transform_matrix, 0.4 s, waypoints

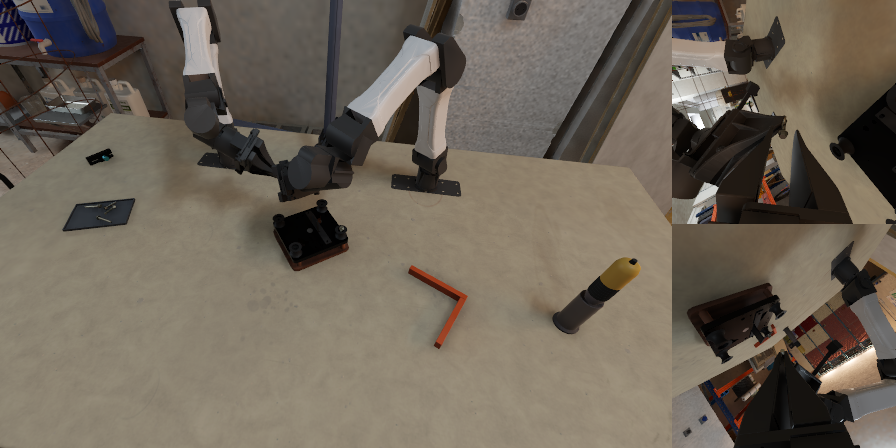R 253 -73 129, 8 90 -43, -84 29 45, 3. L 266 -43 137, -30 -83 -47, 49 29 -82, 25. Camera 841 160 618, -68 -11 -73, -17 99 1
right matrix: -0.534 -0.841 0.084 0.253 -0.324 0.295 0.899 -0.073 -0.781 0.453 -0.430 0.129; gripper: 0.003
left matrix: -0.818 0.492 -0.296 0.266 0.476 0.291 -0.830 -0.043 -0.323 -0.820 -0.472 0.137; gripper: 0.025

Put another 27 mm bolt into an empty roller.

right gripper: 0.000
left matrix: -0.820 0.493 -0.292 0.267 0.472 0.293 -0.831 -0.044 -0.324 -0.820 -0.473 0.137; gripper: 0.012
